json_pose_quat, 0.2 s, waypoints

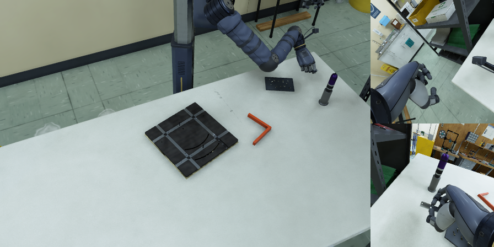R 571 -98 71, 38 -5 -92, 28 -95 17, 3, tips 18 34 106, 19 59 108, 6 45 63, -10 43 56, -22 42 51. L 540 159 274, 1 0 -100, -100 -10 -1, 12, tips 17 -27 106, 17 -66 108, 7 -43 75, -10 -40 66, -22 -39 60. Base. Camera 99 -1607 1369, -8 64 -77, 99 13 0
{"right": {"position": [0.571, -0.098, 0.071], "rotation": [0.055, 0.968, 0.155, 0.188], "gripper": 0.003, "thumb": [0.018, 0.034, 0.106], "index": [0.019, 0.059, 0.108], "middle": [0.006, 0.045, 0.063], "ring": [-0.010, 0.043, 0.056], "little": [-0.022, 0.042, 0.051]}, "left": {"position": [0.540, 0.159, 0.274], "rotation": [0.003, -0.741, 0.671, -0.004], "gripper": 0.012, "thumb": [0.017, -0.027, 0.106], "index": [0.017, -0.066, 0.108], "middle": [0.007, -0.043, 0.075], "ring": [-0.010, -0.040, 0.066], "little": [-0.022, -0.039, 0.060]}, "base": [0.000, 0.000, 0.000]}

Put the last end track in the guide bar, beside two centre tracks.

{"right": {"position": [0.557, -0.122, 0.088], "rotation": [0.086, 0.965, 0.142, 0.204], "gripper": 0.000, "thumb": [0.019, 0.041, 0.103], "index": [0.020, 0.053, 0.105], "middle": [0.007, 0.045, 0.063], "ring": [-0.010, 0.044, 0.056], "little": [-0.021, 0.041, 0.051]}, "left": {"position": [0.540, 0.159, 0.275], "gripper": 0.013, "index": [0.017, -0.067, 0.107], "little": [-0.021, -0.039, 0.060]}}
